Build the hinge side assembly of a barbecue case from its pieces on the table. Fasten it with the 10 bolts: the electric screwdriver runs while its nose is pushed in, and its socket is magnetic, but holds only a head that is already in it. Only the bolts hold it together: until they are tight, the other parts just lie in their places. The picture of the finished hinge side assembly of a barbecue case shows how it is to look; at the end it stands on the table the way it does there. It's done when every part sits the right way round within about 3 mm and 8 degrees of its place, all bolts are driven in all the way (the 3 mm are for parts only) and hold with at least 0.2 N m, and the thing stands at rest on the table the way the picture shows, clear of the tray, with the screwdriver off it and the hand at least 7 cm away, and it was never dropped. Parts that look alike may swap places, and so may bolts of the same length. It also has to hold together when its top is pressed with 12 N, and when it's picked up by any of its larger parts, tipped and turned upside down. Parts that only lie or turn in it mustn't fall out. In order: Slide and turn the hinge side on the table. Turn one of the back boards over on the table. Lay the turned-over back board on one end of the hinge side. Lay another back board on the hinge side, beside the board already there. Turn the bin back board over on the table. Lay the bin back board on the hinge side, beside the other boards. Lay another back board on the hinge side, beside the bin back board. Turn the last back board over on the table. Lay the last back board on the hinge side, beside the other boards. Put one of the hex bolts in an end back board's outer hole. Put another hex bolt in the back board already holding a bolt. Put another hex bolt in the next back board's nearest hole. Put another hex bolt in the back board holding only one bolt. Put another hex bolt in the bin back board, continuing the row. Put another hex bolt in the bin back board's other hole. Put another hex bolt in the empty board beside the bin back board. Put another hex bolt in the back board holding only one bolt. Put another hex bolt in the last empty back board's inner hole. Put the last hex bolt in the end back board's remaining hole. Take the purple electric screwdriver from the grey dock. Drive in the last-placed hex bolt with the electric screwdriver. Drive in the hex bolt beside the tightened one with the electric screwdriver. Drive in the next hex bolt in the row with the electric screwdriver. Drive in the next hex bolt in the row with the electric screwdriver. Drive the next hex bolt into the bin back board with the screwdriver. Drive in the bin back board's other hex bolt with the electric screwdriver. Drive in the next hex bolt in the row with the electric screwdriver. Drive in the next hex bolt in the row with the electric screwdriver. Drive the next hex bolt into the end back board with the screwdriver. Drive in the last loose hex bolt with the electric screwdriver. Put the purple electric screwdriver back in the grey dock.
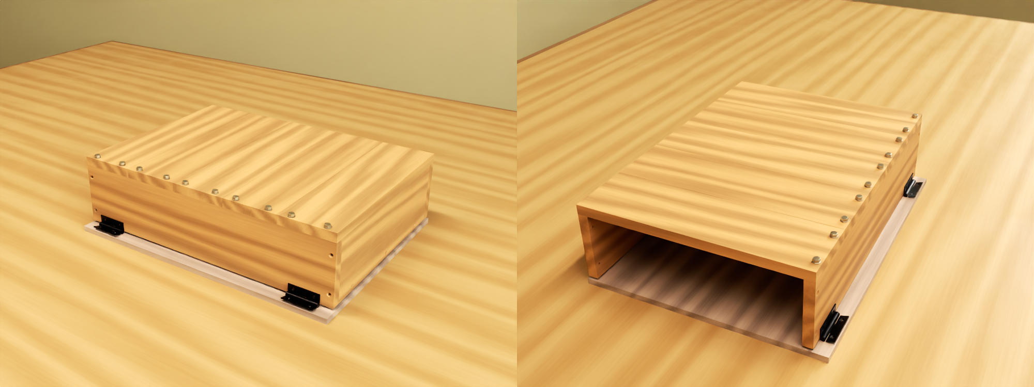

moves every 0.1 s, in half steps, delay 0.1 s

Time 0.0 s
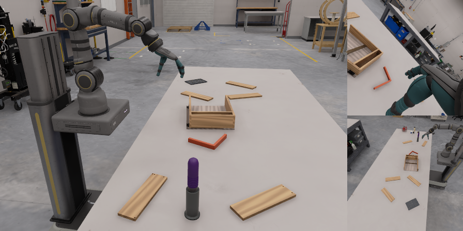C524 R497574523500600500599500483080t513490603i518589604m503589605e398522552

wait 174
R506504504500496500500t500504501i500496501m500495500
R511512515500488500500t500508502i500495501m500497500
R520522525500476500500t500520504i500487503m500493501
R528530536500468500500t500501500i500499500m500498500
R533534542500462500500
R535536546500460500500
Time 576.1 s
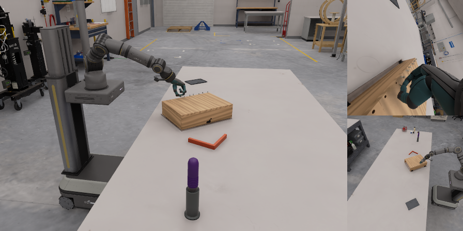C524 R510630609520593471582500557000t515533590i516544591m505537557e408558615

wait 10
Rt499501500
hold
hold
hold
hold
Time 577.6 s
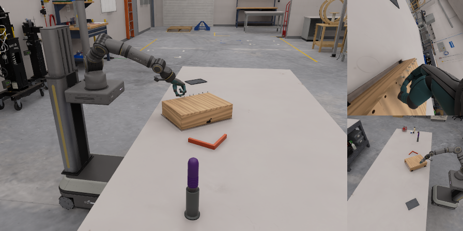C524 R510630609520593471582500557000t515533590i516544591m505537557e408558615

hold
R500502500504500502500i500499499
R500506502508500507500m500500501
R502508502508498507500
R502506502i500499500
R500504502m500500501
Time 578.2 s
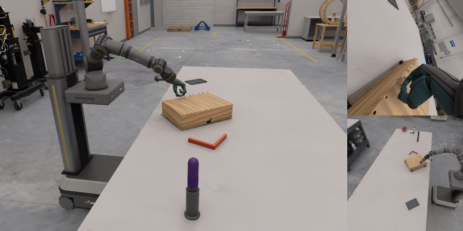C524 R510631609518595474582500557000t515533590i516545591m505537558e409559614

R500502502
Rm500500501
R500502500m500500501
R498502500
R498502500
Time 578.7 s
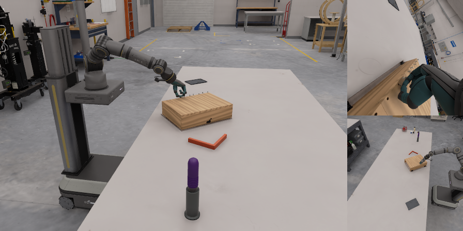C524 R510631609518595474581500558000t515534590i516544592m505536559e409560614

hold
R500500500
Rm500500501
R500500502496500496500
R500500502490500493500
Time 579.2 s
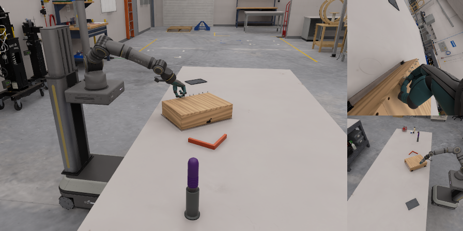C524 R510632609518595474581500558000t515534590i516544592m505536560e409560614

R498498502487502489500
R498498502483500487500
R496498502481500485500
R498498504479500485500
R498500504477500484500
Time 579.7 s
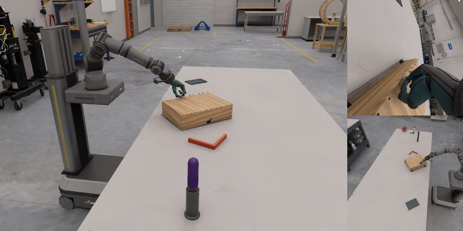C524 R510632610525590465582500558000t514534590i516544592m505536560e407556616

R498500504477500484500
R498500504477500484500
R498500504477500484500
R498500504477500482500
R498500504477500482500
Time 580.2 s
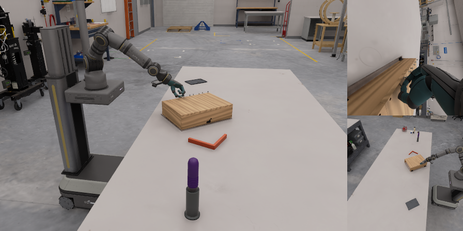C524 R509632610536579449582500558000t514534590i516544591m505536560e409548624

R498500504477500482500
R500498502477500484500
R498500502477500484500
R498500502477500484500
R498502502477502484500
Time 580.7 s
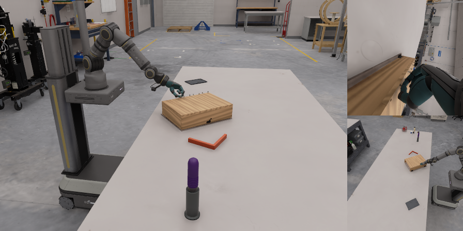C524 R510631610545563437581500558000t514534590i516544591m505536560e414544635

R498500502479502485500
R498502502481500485500
R498502502483500487500
R500502502485500489500
R498502502487500491500
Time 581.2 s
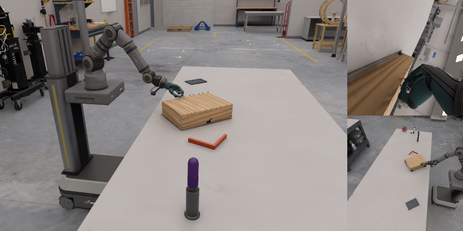C524 R509631610551546428582500558000t515534590i516544591m505536560e417545639

R498502502490500493500
hold
R500500498
hold
hold
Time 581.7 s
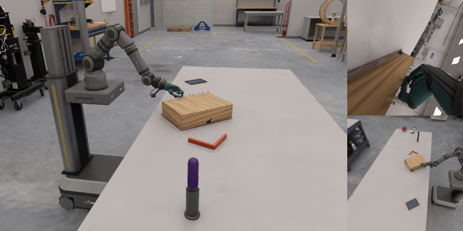C524 R509631610553539425582500558000t515534590i516544591m505536560e419546640

hold
hold
hold
hold
Rt500499500i500502500m500500501
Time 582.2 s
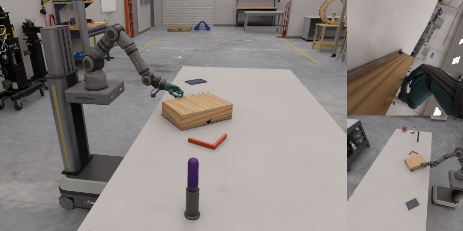C524 R509631610553539425582500558000t515534590i516544591m505536560e419546640

Rt500498500i499503500m500500502
Ri499504500
Rt500498500i500502500
hold
Rt500496500i499504500
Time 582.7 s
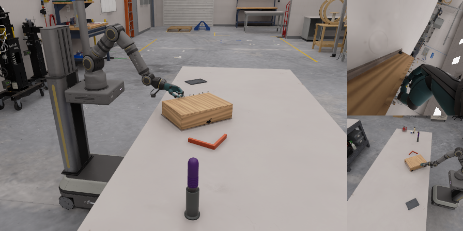C524 R509631610553539425582500558000t514532590i515547591m505536562e419546640

Rt500496500
hold
Ri500501500
R498496504504500502500
R491490511513500509500
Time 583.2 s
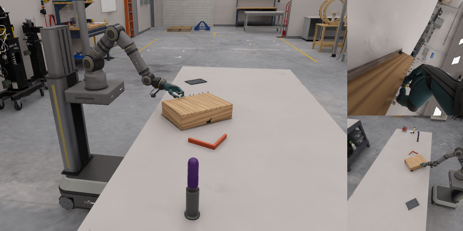C524 R509631610553539425582500558003t514528590i515551591m505536562e419546640

R491484513523500516500
R495480508531500522500
R502480500534500526500
R502480494536500528500
R502482494536500526500
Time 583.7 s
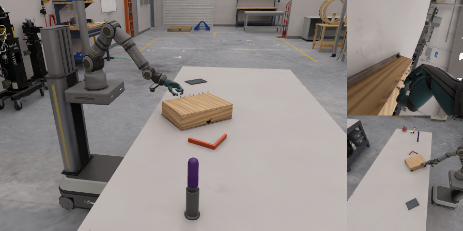C524 R508629613547558433582500558003t514528590i515551591m505536562e413542640

R503484492533500524500
R503486492525500518500
hold
hold
hold
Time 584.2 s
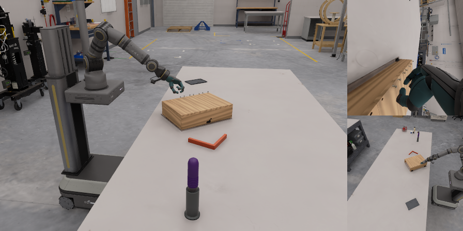C524 R508626612536578448582500557003t514528590i515551591m505536562e406544628

R500500500
hold
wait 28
R499500510504506500500
R499504522510514501500
R495506540516522503500
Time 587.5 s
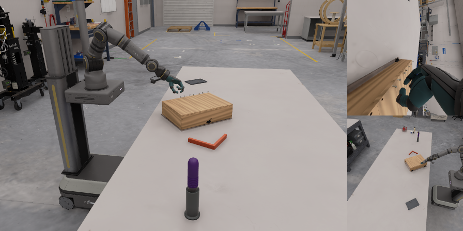C524 R508626612536578449582500557003t514528590i515551591m505536562e407544628

R491508548520528503500
R491506553522532501500
R490506555522534501500
R490506557522536501500
R490506557522536501500
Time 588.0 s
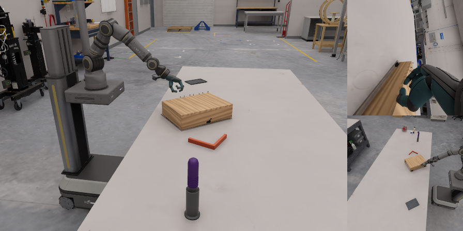C524 R506628623525586455592494538003t514528590i515551591m505536562e411539643

R490508557524536502500
R492508556524534502500
R492510556524534504500
R490510557522534503500
R490508557522534503500
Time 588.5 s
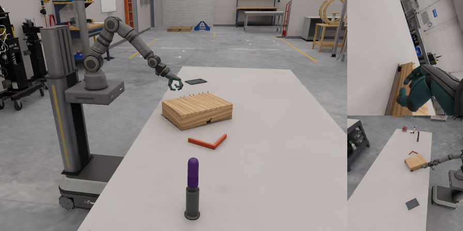C524 R504630637512593467599490509003t514528590i515551591m505536562e414537661

R490508557522534501500
R490508555522536501500
R490508555522536501500
R492508556522534501500
R492510556522534501500
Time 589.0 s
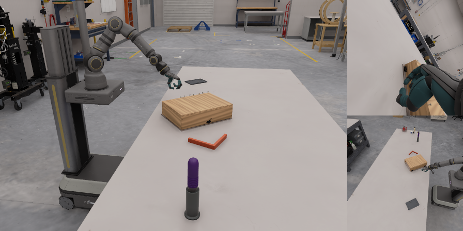C524 R501632650504598482598493480003t514528590i515551591m505536562e414540680

R490512555522534501500
R488512557522536501500
R488512557518538501500
R488510557512540499500
R488510559506540498500
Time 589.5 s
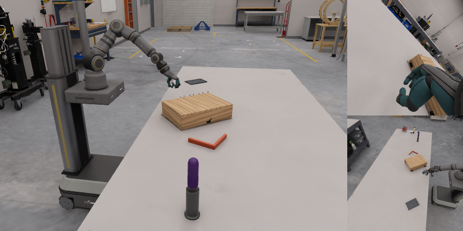C524 R499635664500600498588499453003t514528590i515551591m505536562e411547696

R488510559504542498500
R488510559502542498500
R488510559500542496500
R488510559500542496500
R488512557502542496500
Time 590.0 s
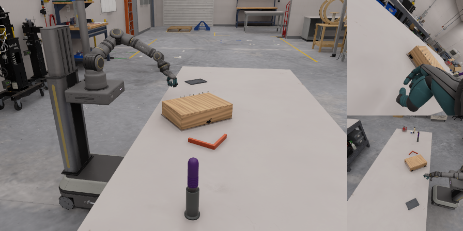C524 R497637677502600501569499427003t514528590i515551591m505536562e405562714

R490512557502542498500
R490510555502542498500
R490510557502542498500
R490510557502540496500
R488510557502540496500
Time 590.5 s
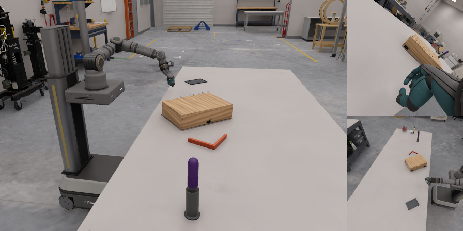C524 R495640691505600501541499409003t514528590i515551591m505536562e402575720

R488510555502540498500
R489510551502538498500
R491508546502534498500
R491506540502530498500
R494504534502526498500
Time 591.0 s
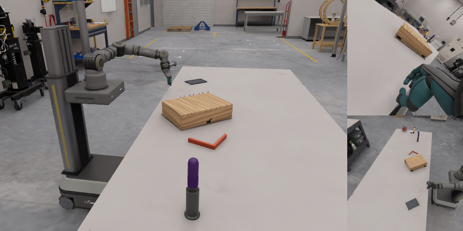C524 R493642703508600500512499401003t514528590i515551591m505536562e405583721

R497504522502518500500
R497502510502508500500
R500500502
hold
hold
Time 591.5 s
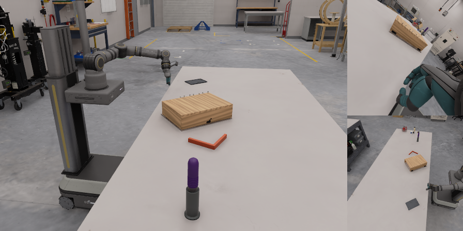C524 R492643708509600500500500400003t514528590i515551591m505536562e408585719

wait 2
B502504500
B507511500
B513521500
R502502500 B518530500
B523539500
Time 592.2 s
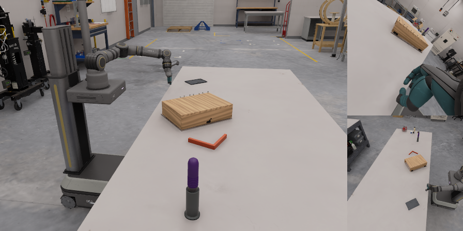C524 R495642711509600500500500400003t514528590i515551591m505536562e412584723

B527546500
B531552500
B533556500
B535559500
B536560500
